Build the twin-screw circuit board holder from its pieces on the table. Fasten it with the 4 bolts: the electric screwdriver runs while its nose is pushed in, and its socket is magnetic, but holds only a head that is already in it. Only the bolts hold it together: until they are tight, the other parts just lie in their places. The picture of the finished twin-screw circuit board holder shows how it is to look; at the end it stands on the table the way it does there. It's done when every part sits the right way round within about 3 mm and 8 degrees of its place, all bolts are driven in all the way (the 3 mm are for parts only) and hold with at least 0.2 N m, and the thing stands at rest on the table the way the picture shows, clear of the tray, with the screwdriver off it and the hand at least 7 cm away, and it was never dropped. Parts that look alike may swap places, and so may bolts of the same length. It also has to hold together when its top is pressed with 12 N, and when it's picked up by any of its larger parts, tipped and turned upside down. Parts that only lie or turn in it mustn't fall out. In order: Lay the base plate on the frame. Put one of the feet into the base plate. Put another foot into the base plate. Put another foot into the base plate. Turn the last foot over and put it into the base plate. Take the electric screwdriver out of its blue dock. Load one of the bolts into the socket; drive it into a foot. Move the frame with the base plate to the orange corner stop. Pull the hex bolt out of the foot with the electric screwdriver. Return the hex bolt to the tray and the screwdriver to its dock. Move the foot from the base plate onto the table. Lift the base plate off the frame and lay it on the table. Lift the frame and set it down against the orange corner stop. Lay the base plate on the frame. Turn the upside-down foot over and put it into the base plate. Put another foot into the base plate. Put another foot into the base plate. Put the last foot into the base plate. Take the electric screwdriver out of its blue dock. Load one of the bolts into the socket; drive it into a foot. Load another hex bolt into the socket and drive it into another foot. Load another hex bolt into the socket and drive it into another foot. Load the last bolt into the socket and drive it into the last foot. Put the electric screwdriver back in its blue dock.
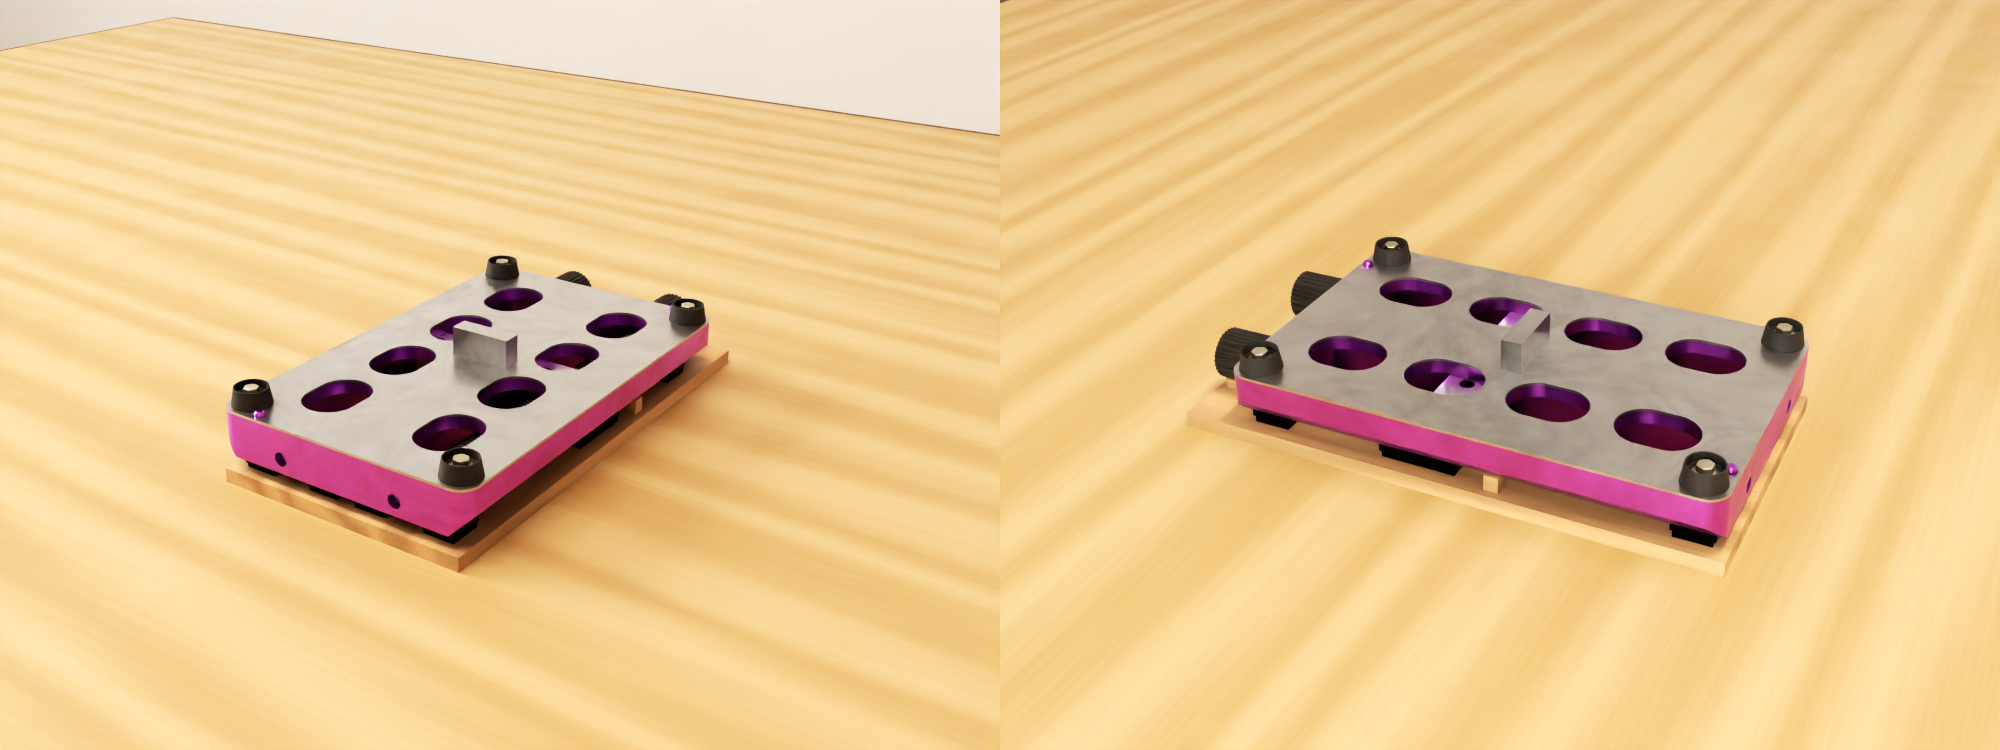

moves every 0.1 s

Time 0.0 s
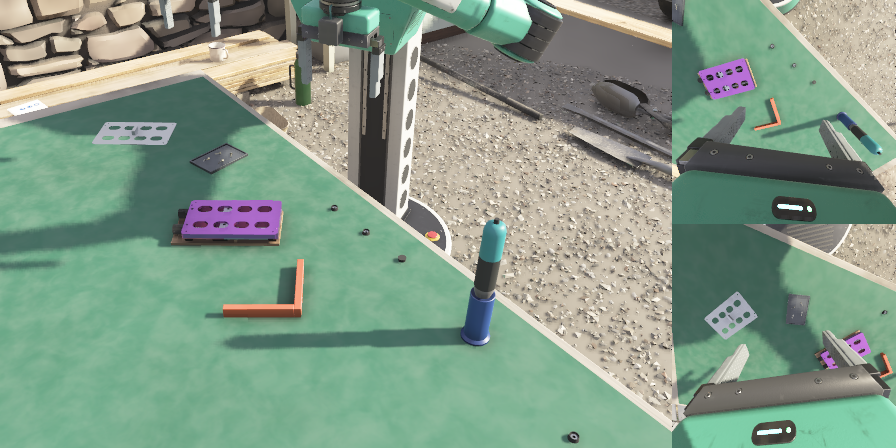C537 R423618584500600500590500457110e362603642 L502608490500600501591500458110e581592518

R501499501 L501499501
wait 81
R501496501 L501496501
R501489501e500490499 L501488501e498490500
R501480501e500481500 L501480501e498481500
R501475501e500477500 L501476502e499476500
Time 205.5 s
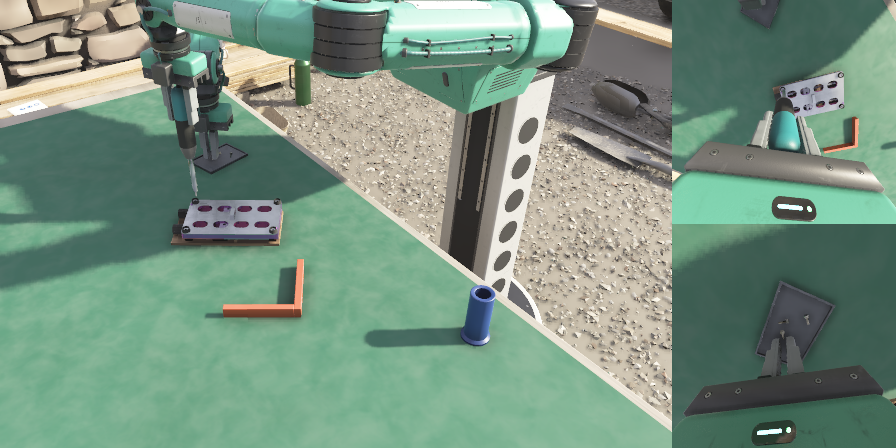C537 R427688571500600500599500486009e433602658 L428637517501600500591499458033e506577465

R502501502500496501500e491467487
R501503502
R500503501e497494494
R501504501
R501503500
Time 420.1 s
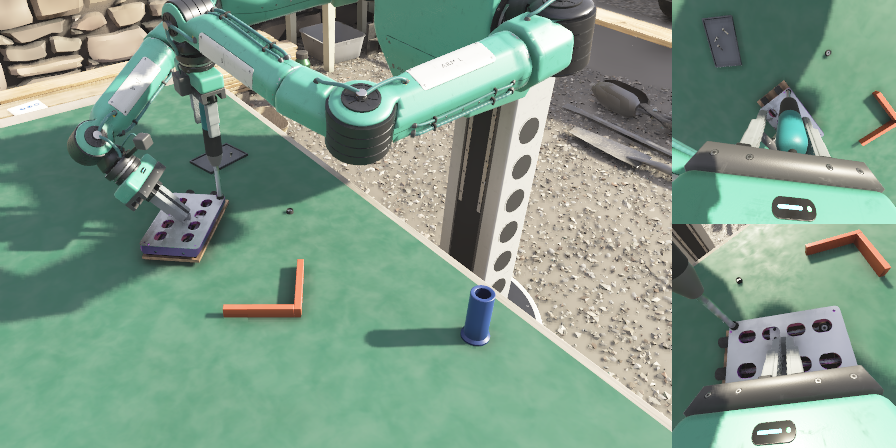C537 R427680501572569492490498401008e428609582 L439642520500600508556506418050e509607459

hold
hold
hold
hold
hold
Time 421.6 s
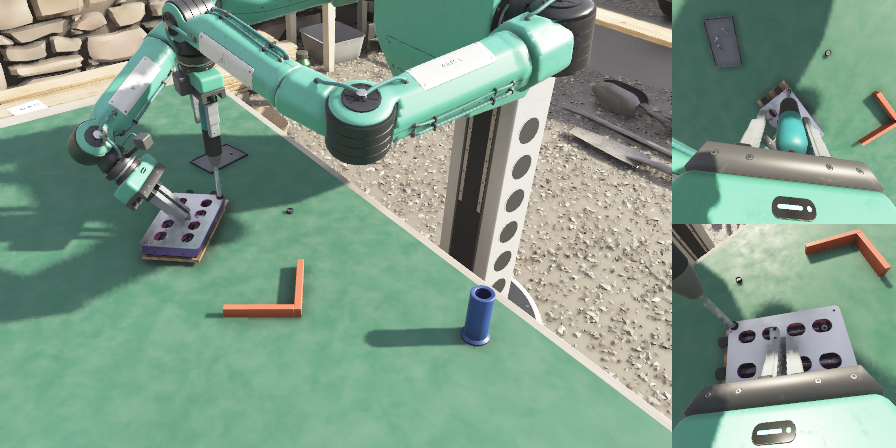C537 R427680501572569492490498401008e428609582 L439642520500600508556506418050e509607459

hold
hold
hold
hold
hold
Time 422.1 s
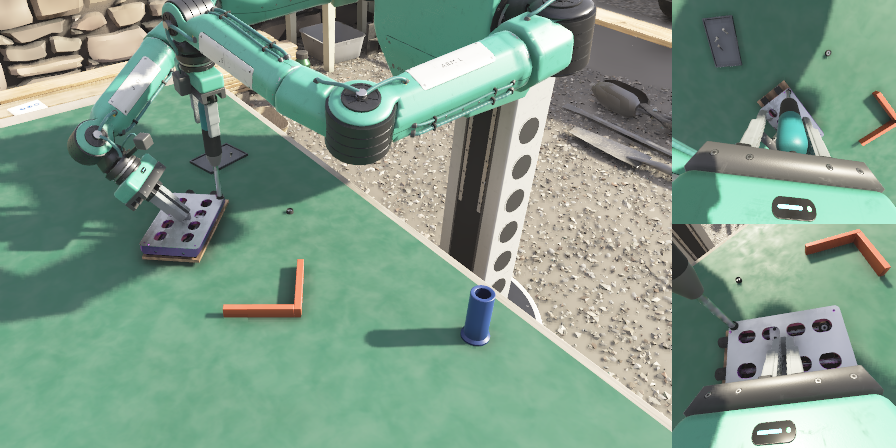C537 R427680501571569491490498401008e428609582 L439642520500600508557506418050e509607459

hold
hold
hold
hold
hold
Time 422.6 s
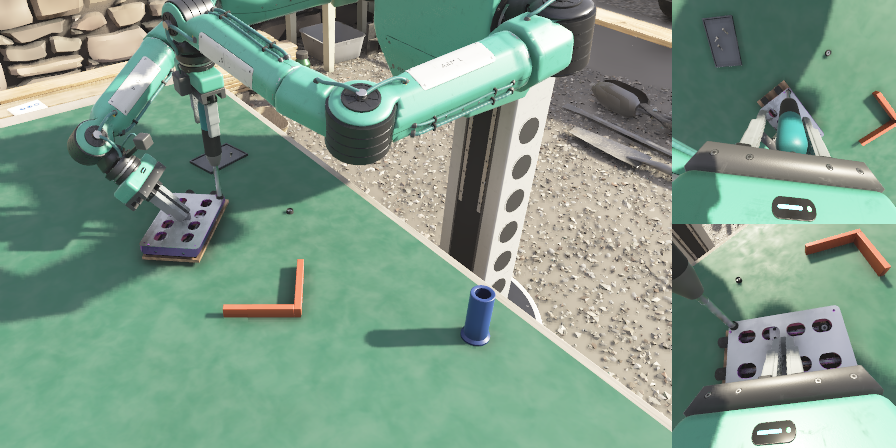C537 R427680501572569492490498401008e428609582 L438642520500600508557506418050e509607459

hold
hold
hold
hold
hold
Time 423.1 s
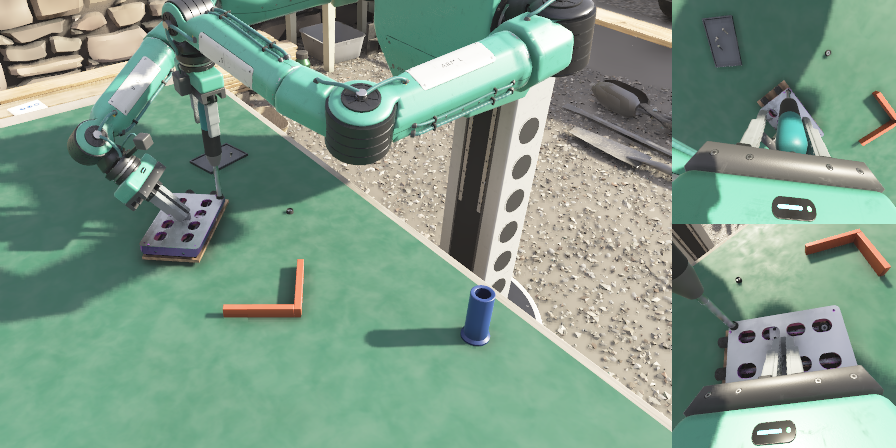C537 R427680501571569492490498401008e428608582 L439642520500600508557506418050e509607459

hold
hold
hold
hold
hold
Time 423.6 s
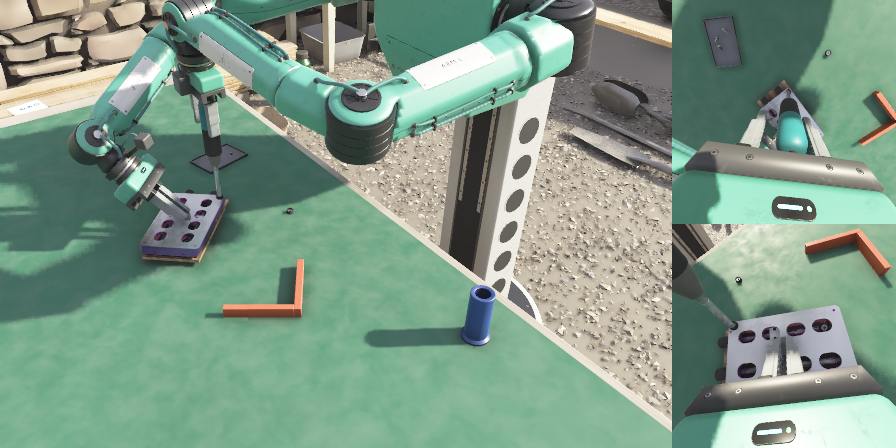C537 R427680501571570492490498401008e428608582 L439642520500600508557506418050e509607459

hold
hold
hold
hold
hold
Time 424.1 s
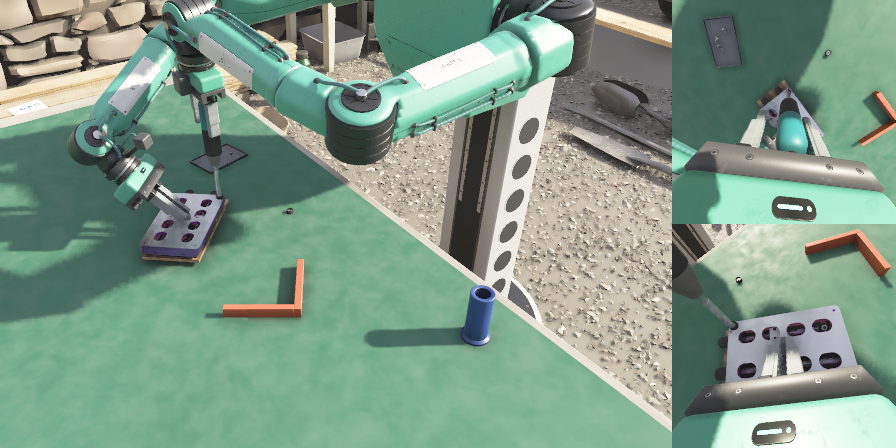C537 R427680501572569492490498401008e428609582 L439642520500600508557506418050e509607459

hold
hold
hold
hold
hold
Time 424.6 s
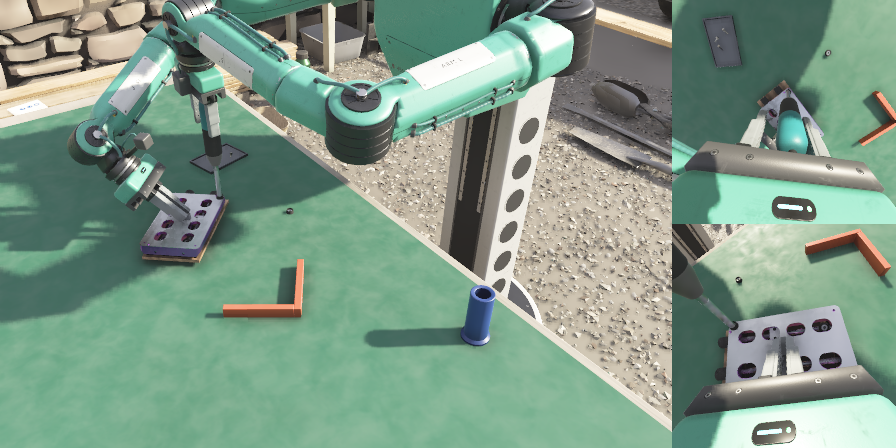C537 R427680501571569492490498401008e428609582 L439642520500600508557506418050e509607459

hold
hold
hold
hold
L500500499500500500505
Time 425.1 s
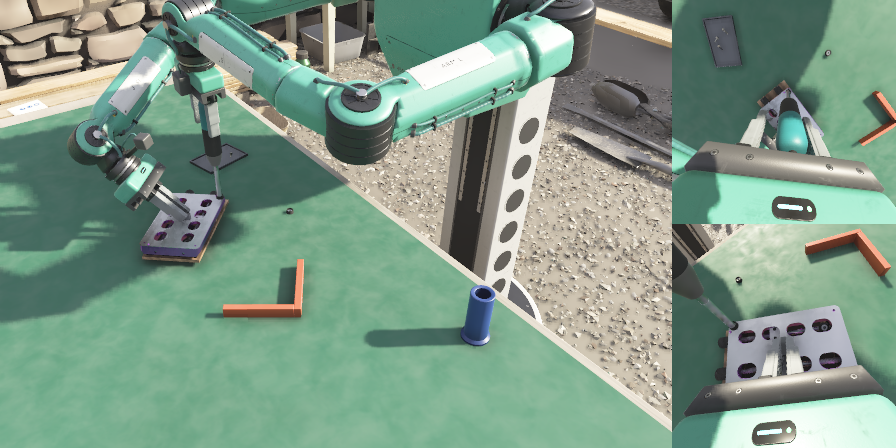C537 R427680501571569492490498401008e428609582 L439642520500600508557506418050e509607459

L501500499500505500500
L501501498500510501500
L503501497499516501497
L504502497499521501500
L503501498500519501500
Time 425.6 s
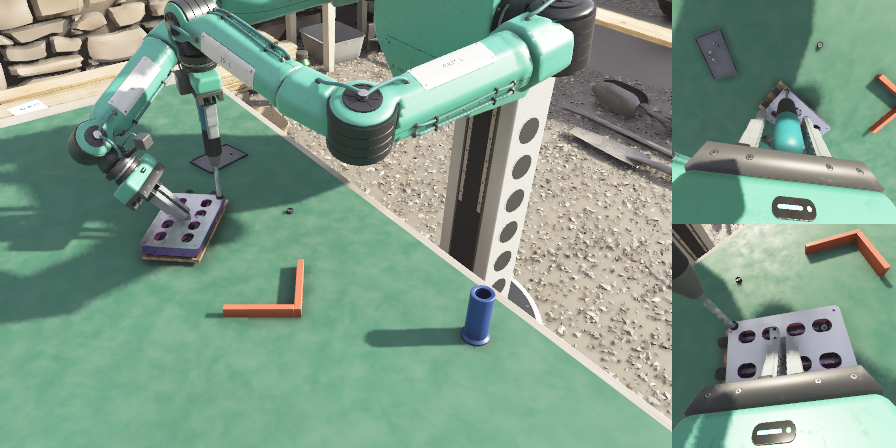C537 R427680501572569491490498401008e428609582 L440642519500600507537506407052e509607458

L502501498500513501500
L501501498500507500500
hold
L500500500
hold
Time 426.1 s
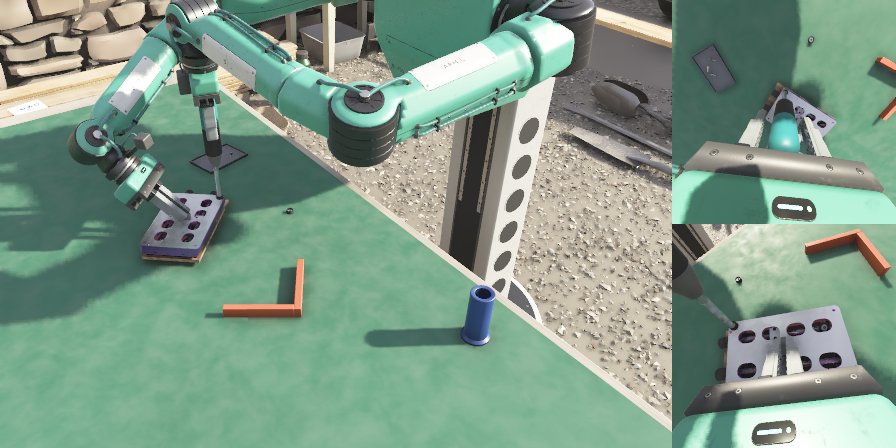C537 R427680501571569491490498401008e428609582 L440643519501600507525507403052e510607457

hold
hold
hold
hold
hold
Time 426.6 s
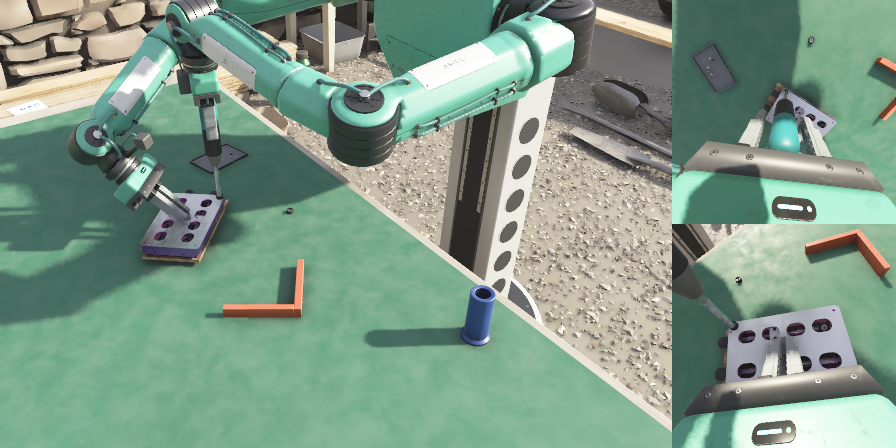C537 R427680501572569491490498401008e428609582 L440643519501600507525507403052e510607457

hold
hold
hold
hold
hold
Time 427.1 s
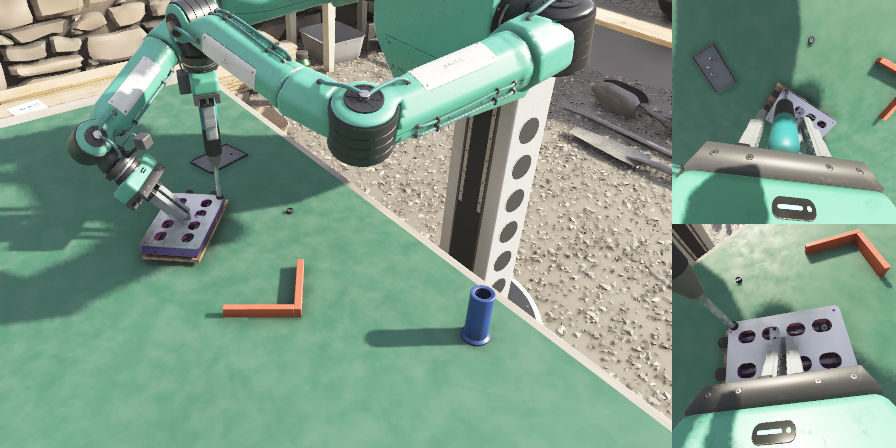C537 R427680501572569491490498401008e428609582 L440643519501600507525507403052e510607457

hold
hold
hold
hold
hold
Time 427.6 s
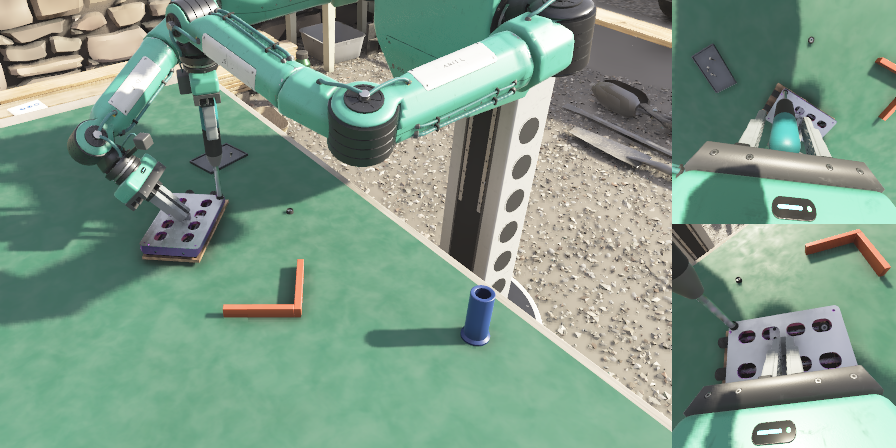C537 R427680501572569491490498401008e428609582 L440643519501600507525507403052e510607457

hold
hold
hold
hold
hold
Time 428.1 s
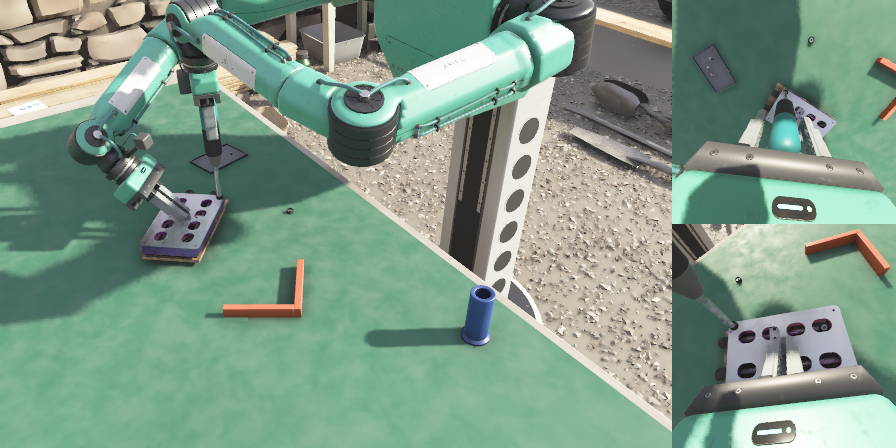C537 R427680501572569491490498401008e428609582 L440643519501600507525507403052e510607457

hold
hold
hold
hold
hold
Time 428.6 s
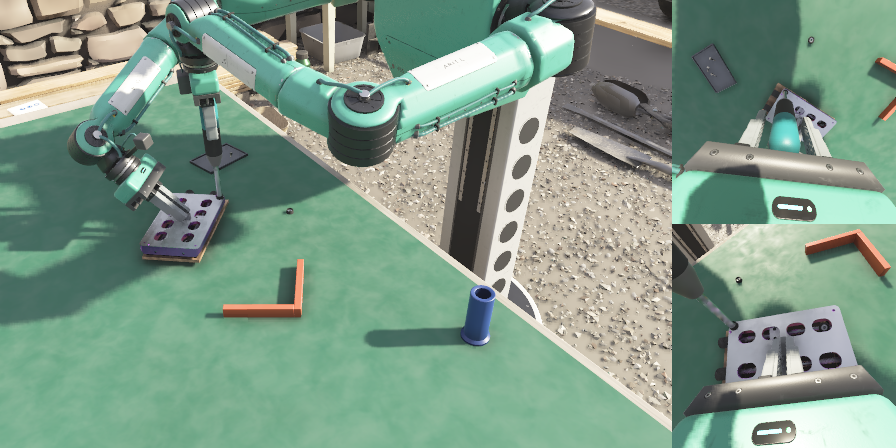C537 R427680501572569491490498401008e428609582 L440643519501600507525507403052e510607457

hold
hold
hold
hold
hold
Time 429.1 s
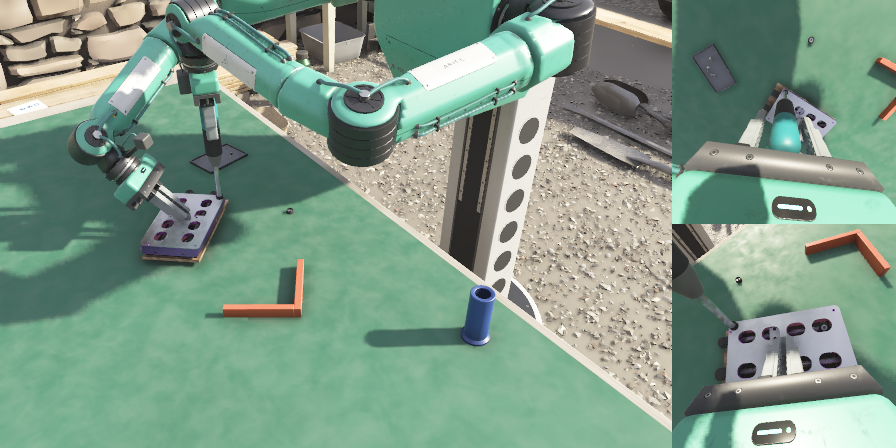C537 R427680501572569491490498401008e428609582 L440643519501600507525507403052e510607457

hold
hold
hold
hold
hold
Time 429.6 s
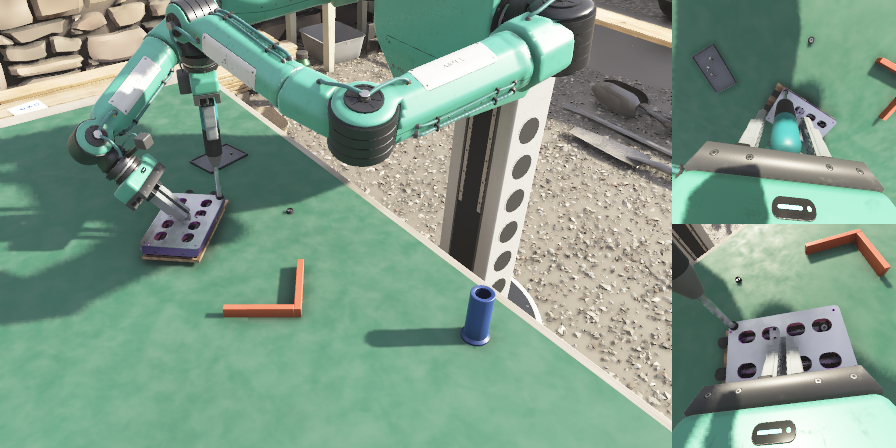C537 R427680501571570491490498401008e428608582 L440643519501600507525507403052e510607457

hold
hold
hold
hold
hold
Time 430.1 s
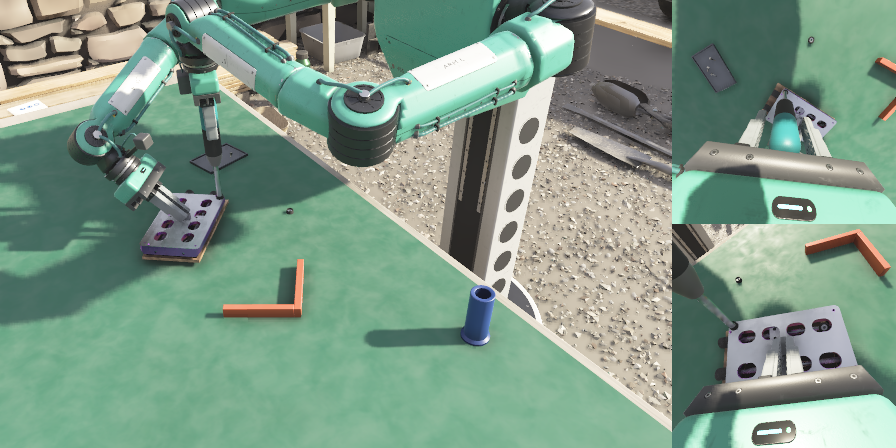C537 R427680501571569492490498401008e428609582 L440643519501600507525507403052e510607457

hold
hold
hold
hold
hold
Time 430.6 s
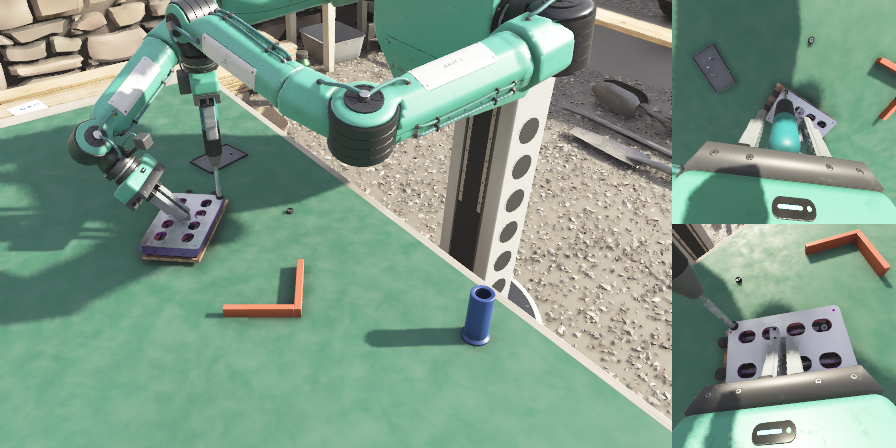C537 R426680501572569491490498401008e428609582 L440643519501600507525507403052e510607457

hold
hold
L500501499500500500492
L499502499
L499503499
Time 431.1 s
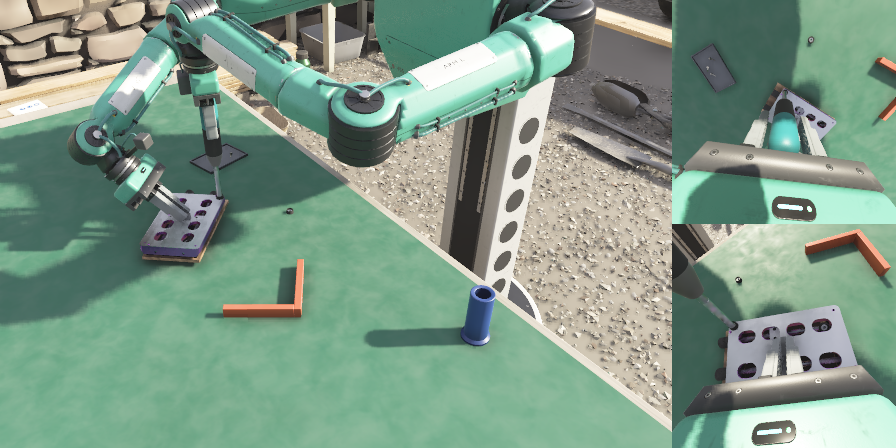C537 R426680501571569491490498401008e428609582 L440643519501600507525506403044e510607457

hold
hold
L500501499
hold
hold
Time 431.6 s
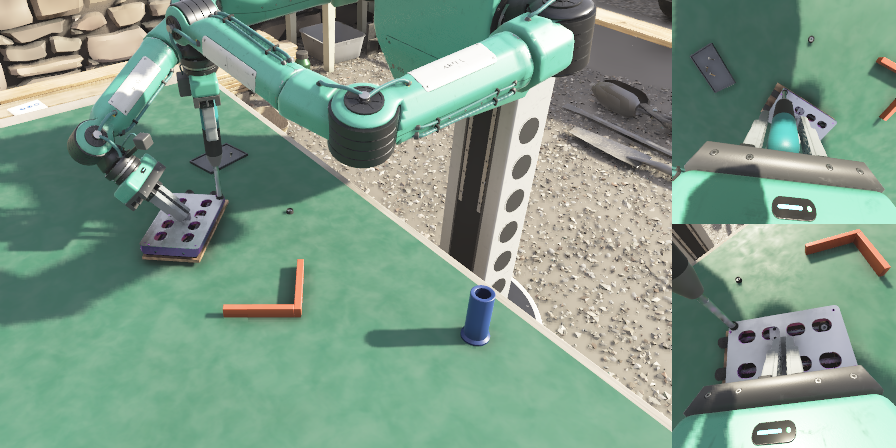C537 R427680501571569491490498401008e428609582 L440644519501600507525506403044e510608457

hold
hold
hold
hold
hold
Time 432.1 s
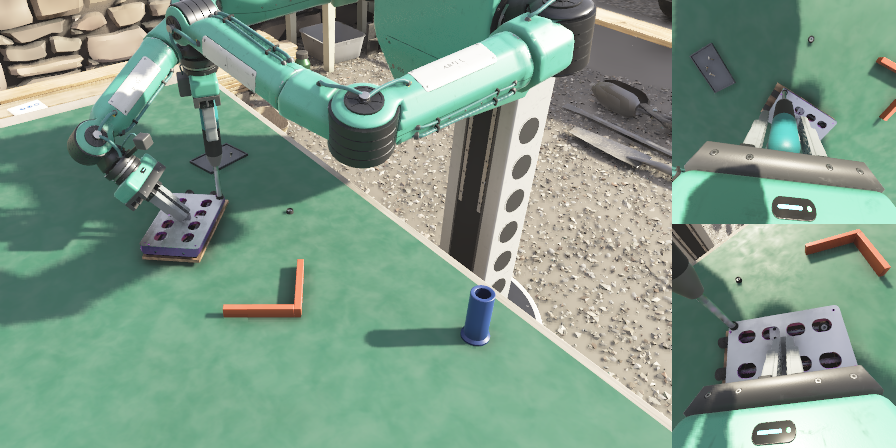C537 R426680501572569492490498401008e428609582 L440644519501600507525506403044e510608457

L499500500499500500460
L499500500499500500460
L500500500500500500464
hold
L500500499
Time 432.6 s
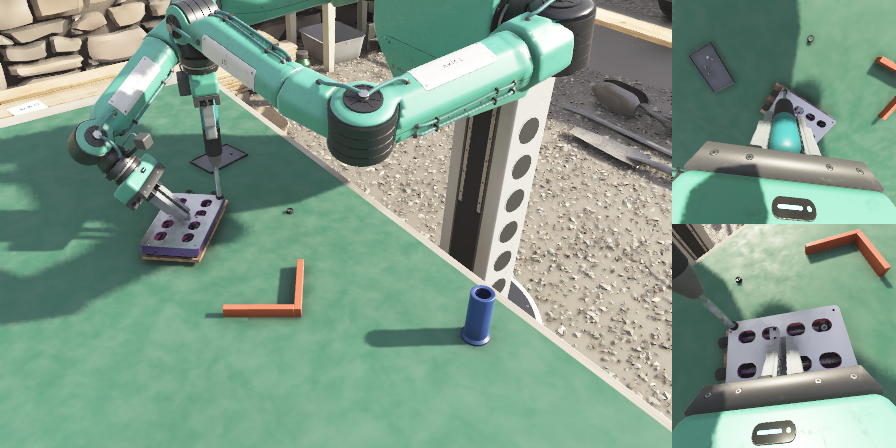C537 R426680501572569492490498401008e428609582 L440644519501600506525505403033e510607457

hold
hold
L500499500
hold
hold
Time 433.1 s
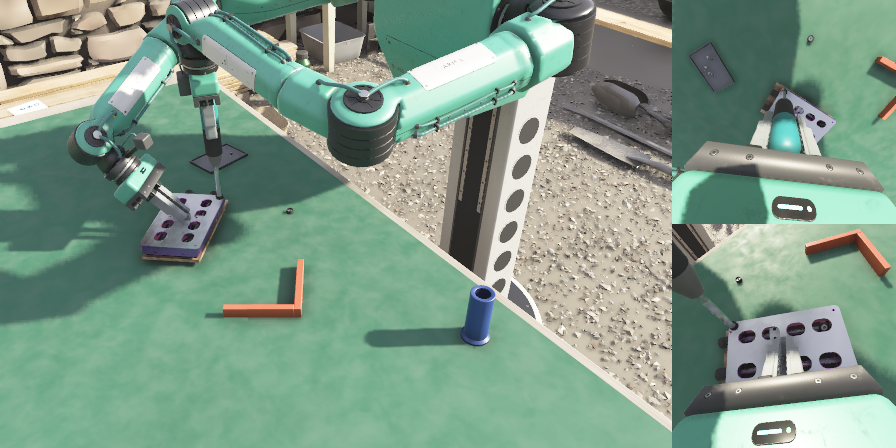C537 R426680501572569492490498400008e428609582 L440644519501600506525505403033e510607457

hold
hold
hold
hold
hold
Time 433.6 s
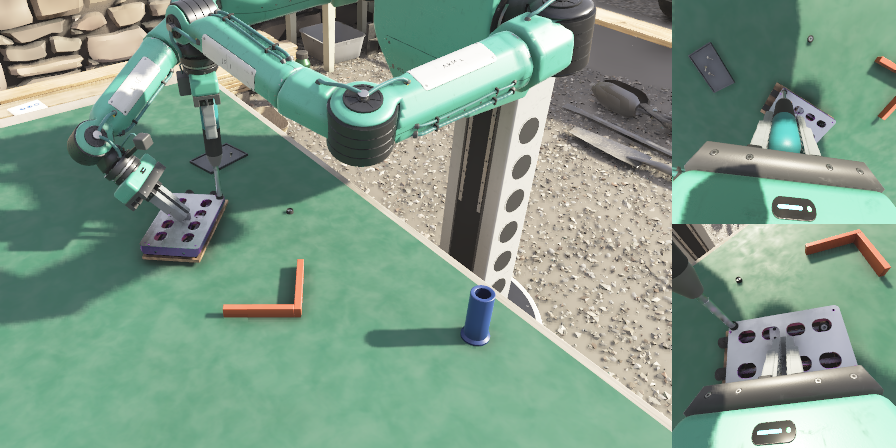C537 R426680501572569492490498401008e428609582 L440643519501600506525505403033e510607457

hold
L500498499
L500495500
L500491500
L500487500
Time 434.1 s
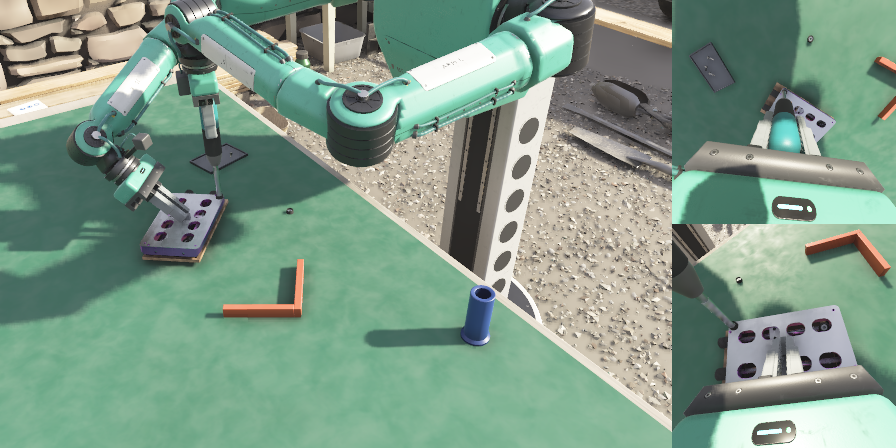C537 R426680501572569492490498400008e428609582 L440643518501600506525505403032e510607457

L501485499
L502485499
hold
hold
hold
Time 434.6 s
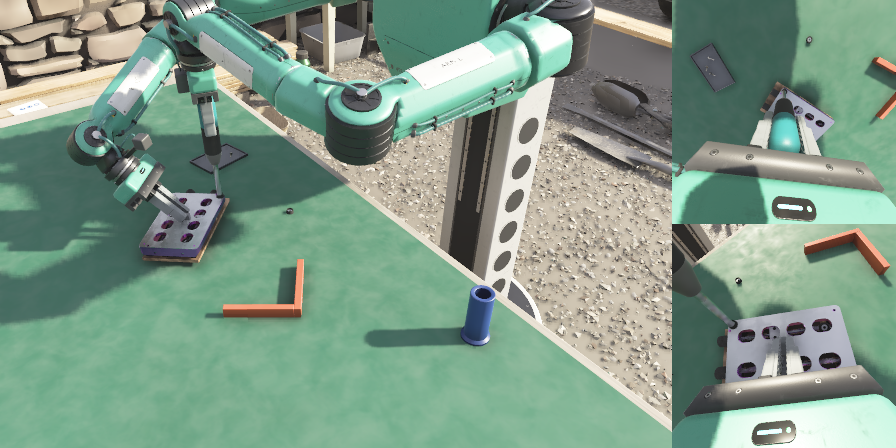C537 R426680501572569491489499401008e427608583 L440642518502600506525505403033e509606457

hold
hold
hold
hold
hold
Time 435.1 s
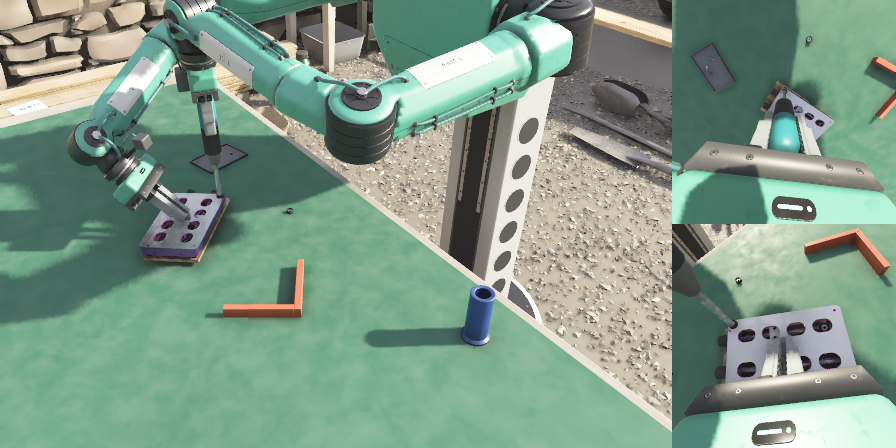C537 R426680501572569492489499401008e427608582 L440641518502600506525505403033e510606457

hold
hold
hold
hold
hold
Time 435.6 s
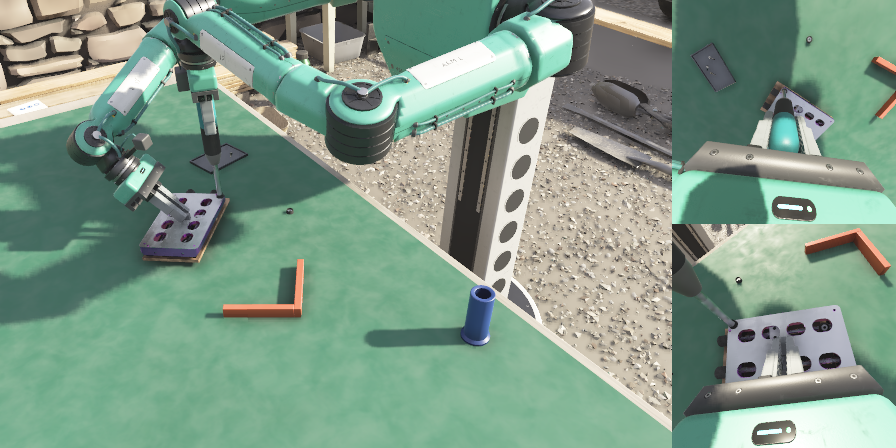C537 R426680501572569492490499401008e428608582 L440641518501600506525505403032e510606457

hold
hold
hold
hold
hold
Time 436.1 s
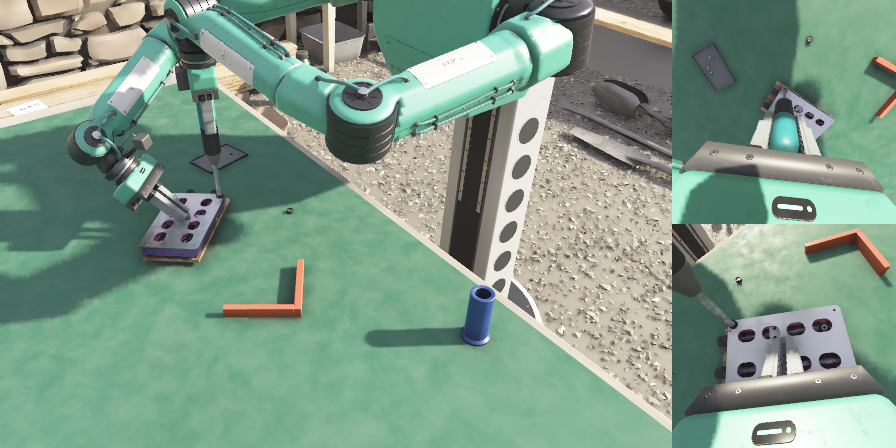C537 R426680501572569492490499401008e428608582 L440641518501600506525506403033e510606457

L501494501
L501493501
hold
L501494500
L501494500
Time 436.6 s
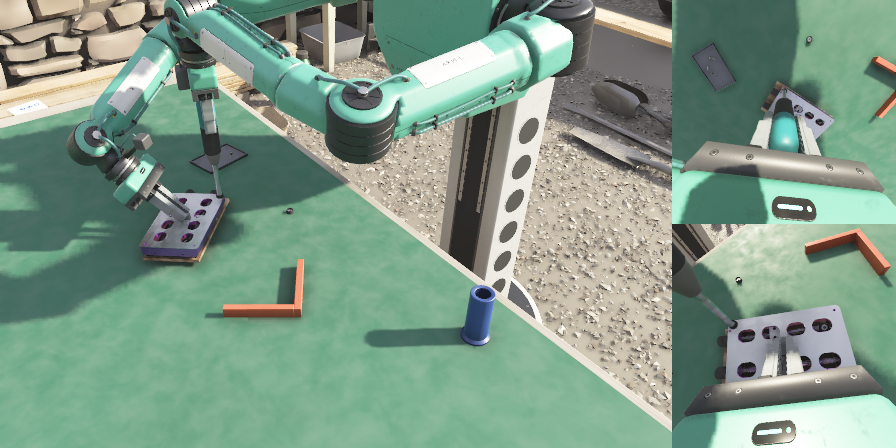C537 R426680501572569492490499401008e428608582 L440641518501600506525505403032e510606457

hold
L500495500
L500494500
hold
hold
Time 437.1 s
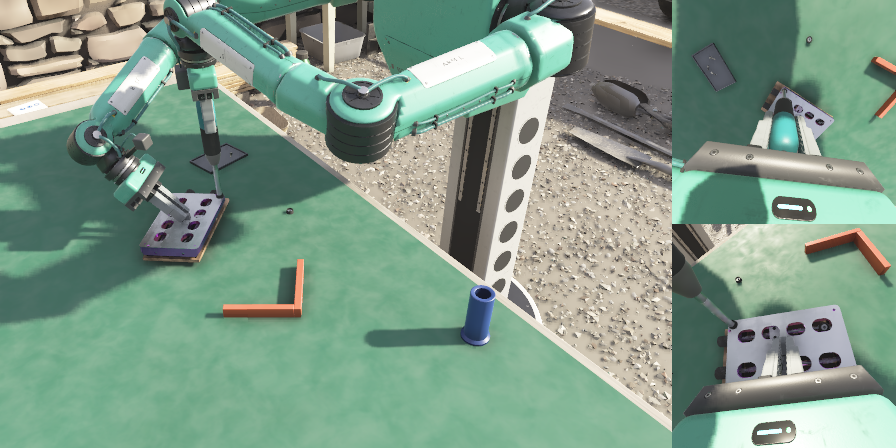C537 R426680501572569492490499401008e428608582 L440640518501600506525505403033e509606457

hold
hold
L501496500
L501495500
hold
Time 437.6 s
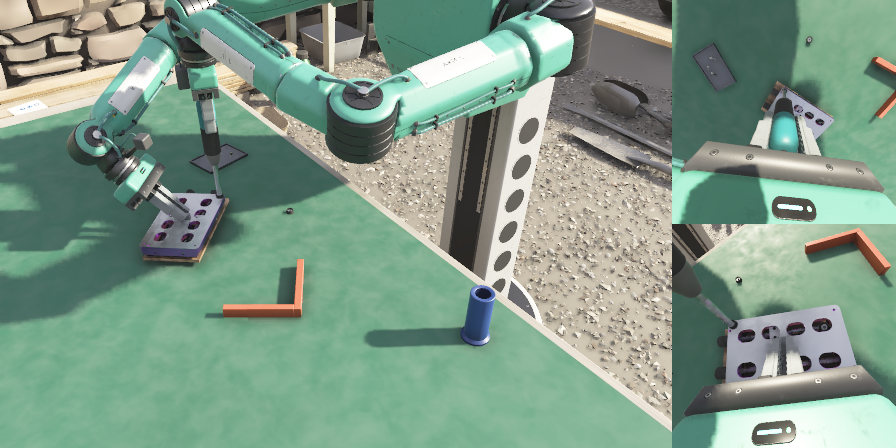C537 R426680501571569492490499401008e428608582 L440640518501600506525506403033e510606457

hold
hold
hold
hold
hold
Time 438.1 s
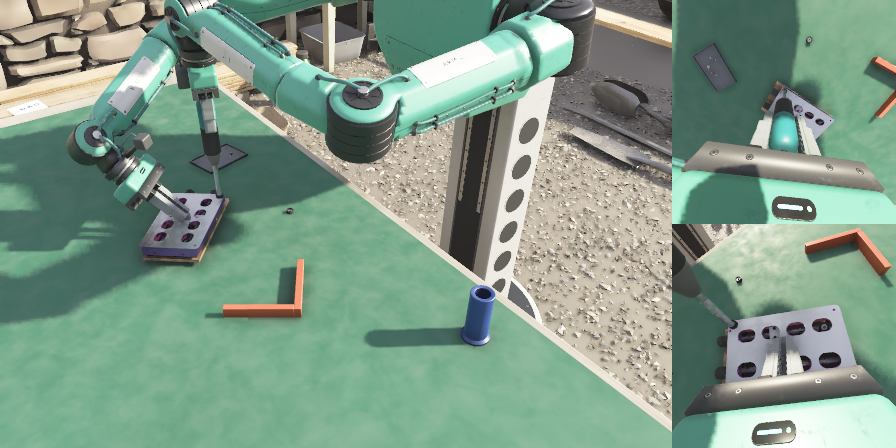C537 R426680501572569492490499401008e428608582 L440640518501600506525506403033e510606457

hold
hold
hold
hold
hold
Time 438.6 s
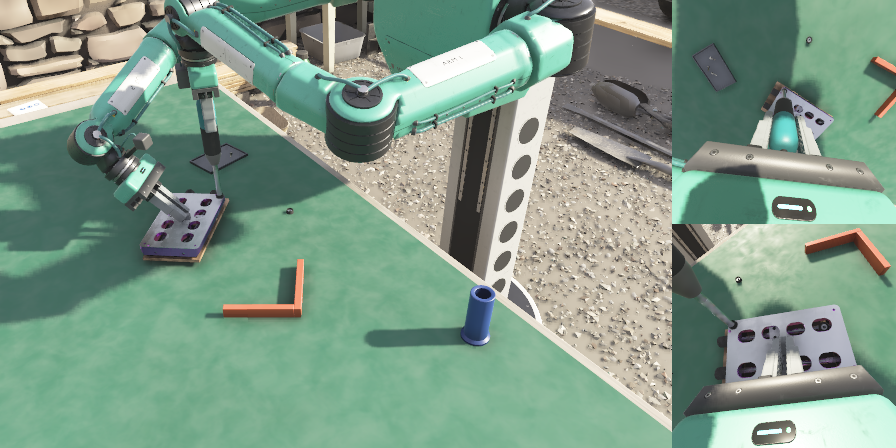C537 R426680501571569492490499401008e428608582 L440640519501600506525505403032e509605457

hold
L500497499
L500496500500500500500
L499496502499500500500
L499496504497500500500
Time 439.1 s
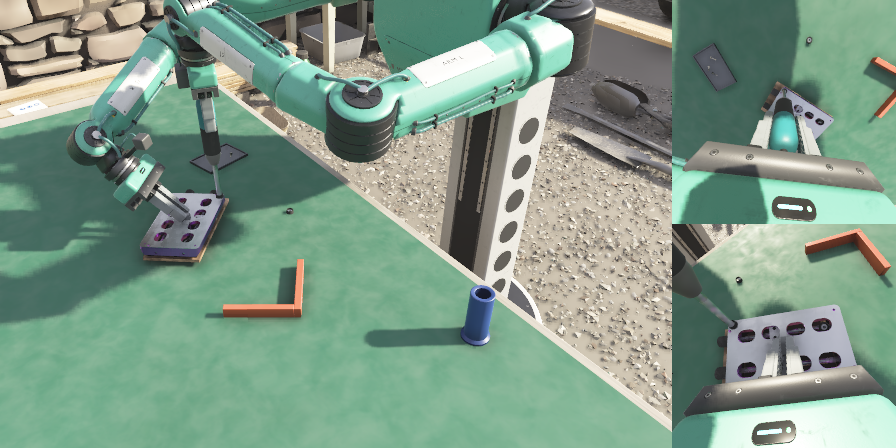C537 R426680501572569492490499401008e428608582 L440640519501600505525505403033e509605458

L499497505497500499500
L499497505497500499500e495491507
L500497506496500500500
L499498506495500499500e494485507
Re503507495 L499497507495501499500e493483509
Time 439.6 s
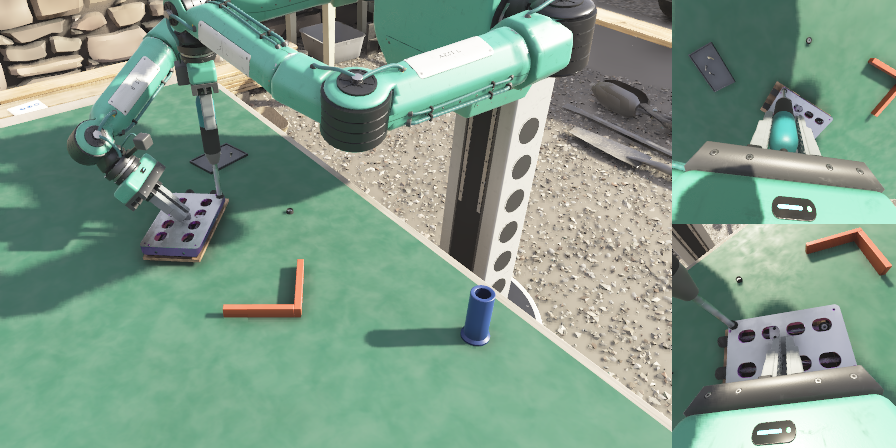C537 R426680501571570492490499400008e427609583 L440640521503600501526500403033e507602460

L499497507495501499500
Le495488509
Re503508495 L500498505495501500500
hold
hold
